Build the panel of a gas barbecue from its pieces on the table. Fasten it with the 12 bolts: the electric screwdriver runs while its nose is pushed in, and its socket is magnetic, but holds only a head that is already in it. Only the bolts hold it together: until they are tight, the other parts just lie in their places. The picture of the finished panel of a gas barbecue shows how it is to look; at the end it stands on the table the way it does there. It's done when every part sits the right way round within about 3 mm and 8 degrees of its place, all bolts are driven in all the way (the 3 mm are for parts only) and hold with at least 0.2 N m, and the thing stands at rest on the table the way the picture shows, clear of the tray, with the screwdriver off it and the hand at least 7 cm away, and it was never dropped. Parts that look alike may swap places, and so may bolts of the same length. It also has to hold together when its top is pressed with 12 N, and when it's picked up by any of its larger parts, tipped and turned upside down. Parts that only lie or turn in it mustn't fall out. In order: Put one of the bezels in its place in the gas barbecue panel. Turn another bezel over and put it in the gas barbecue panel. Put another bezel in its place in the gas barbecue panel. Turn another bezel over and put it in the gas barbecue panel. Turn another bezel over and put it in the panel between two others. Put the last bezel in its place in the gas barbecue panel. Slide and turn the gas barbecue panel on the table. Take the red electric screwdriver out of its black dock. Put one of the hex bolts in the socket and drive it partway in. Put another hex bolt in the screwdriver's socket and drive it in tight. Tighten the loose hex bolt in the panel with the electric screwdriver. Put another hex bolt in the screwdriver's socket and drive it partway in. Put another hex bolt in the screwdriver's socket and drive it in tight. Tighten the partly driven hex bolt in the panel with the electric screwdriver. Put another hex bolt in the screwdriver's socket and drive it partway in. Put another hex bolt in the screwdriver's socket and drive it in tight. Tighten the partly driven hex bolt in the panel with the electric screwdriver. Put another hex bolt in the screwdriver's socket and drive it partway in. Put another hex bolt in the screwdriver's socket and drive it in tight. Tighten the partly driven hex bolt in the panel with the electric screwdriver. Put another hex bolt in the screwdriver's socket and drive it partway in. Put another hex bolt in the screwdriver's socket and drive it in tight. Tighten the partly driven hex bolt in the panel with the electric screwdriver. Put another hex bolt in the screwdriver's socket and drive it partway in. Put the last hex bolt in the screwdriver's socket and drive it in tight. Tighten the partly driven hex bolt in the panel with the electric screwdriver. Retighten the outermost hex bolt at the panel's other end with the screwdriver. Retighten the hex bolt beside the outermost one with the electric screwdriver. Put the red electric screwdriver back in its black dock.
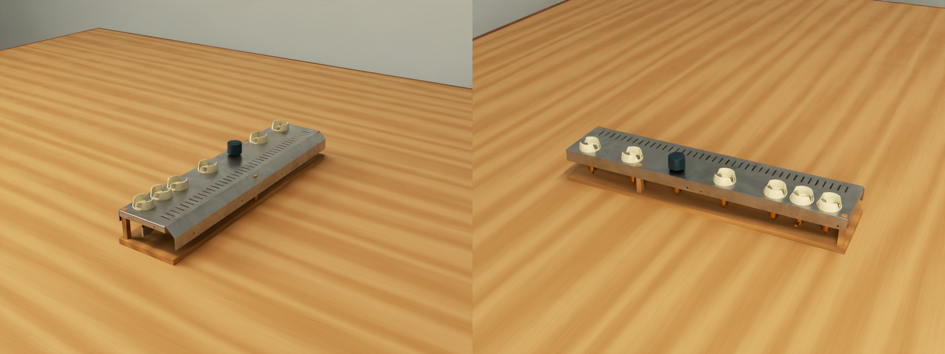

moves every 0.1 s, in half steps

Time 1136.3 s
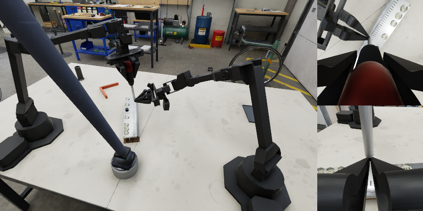C538 R474613408407534489489503599001 L472583405511599496416507446035

R494448502509500509500 L496480498504524495500
R495446504 L498480497505538494500
R495444504 L499480498504536492500
R494442505 L499482498504528492500
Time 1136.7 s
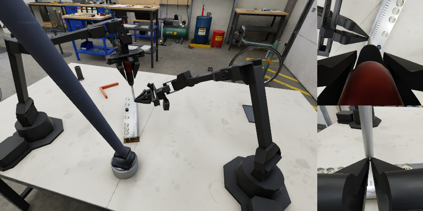C538 R474613408407534488489503599002 L472583405511599496408509462035

L499482498501508494500
L500482500499482496500
L500482500495458496500
L500482497493440497500
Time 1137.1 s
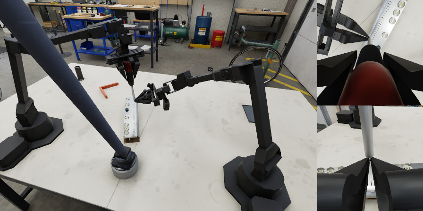C538 R474613408407534488489503599002 L472583405511599495413508452035

L500482497493448497500
L500482497498474497500
L500480497501498494500
hold
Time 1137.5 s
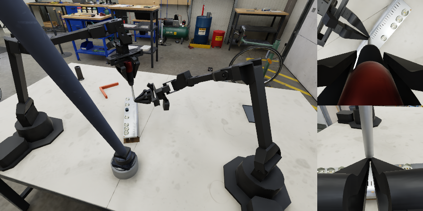C538 R474613408407534488488503599001 L472583405511599495421506439035

R495446506
R496452505 L500476500
R496454505507500507500 L500474500501502492500
hold
R498456504
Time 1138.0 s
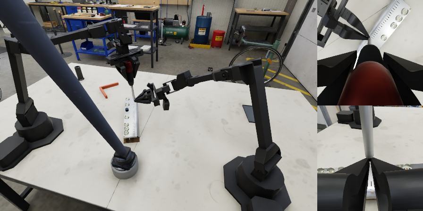C538 R474613408407534488488503599001 L472583405511599495420506440035

hold
hold
hold
hold
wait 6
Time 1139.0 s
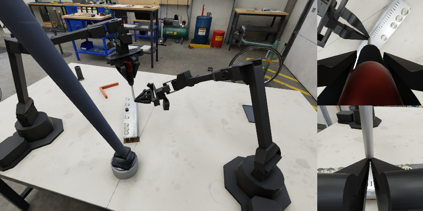C538 R474612408407534488488503599001 L472583405511599495420506440035

hold
hold
hold
hold
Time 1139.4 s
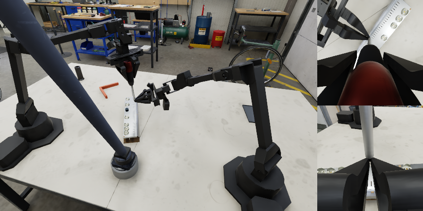C538 R474612408407534488488503599001 L472583405511599495420506440035

hold
hold
hold
hold
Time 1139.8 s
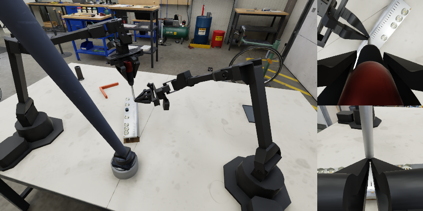C538 R474612408407534488488503599001 L472583405511599495420506440035

hold
hold
hold
hold
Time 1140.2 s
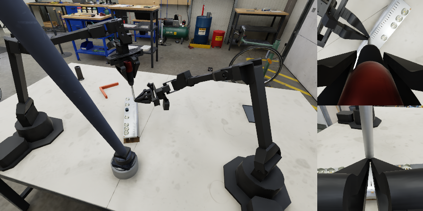C538 R474612408407534488488503599001 L472583405511599495420506440035

hold
hold
R497458502507502507514
R497458502507502507508
